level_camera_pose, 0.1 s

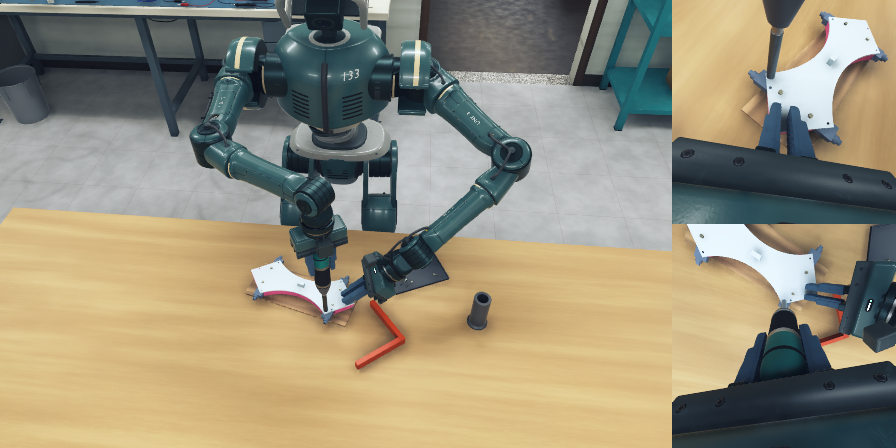R -66 923 771, 1 100 1, 93 -1 37, 36. L -13 1076 801, -76 64 -9, -12 0 99, 9. Base. Camera 1123, -3 72 70, 100 4 0
R484731443501600501593499537036 L497769450424564491488500599009 B500500500

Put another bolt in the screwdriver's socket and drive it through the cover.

R484732443501600501593499537026 L497770451424565492488499599009
